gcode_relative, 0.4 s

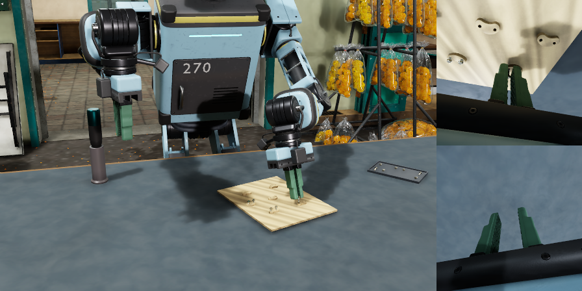R 681 -321 238, 1 0 -100, 96 27 1, 26. L 638 90 33, 32 9 -94, -26 96 1, 6. Base. Camera 1589 -350 513, -92 23 -32, 24 97 0

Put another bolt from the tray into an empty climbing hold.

T2 G91 G1 X0.0 Y0.2 Z-4.3 A0.0 B0.0 C0.0 S5.5
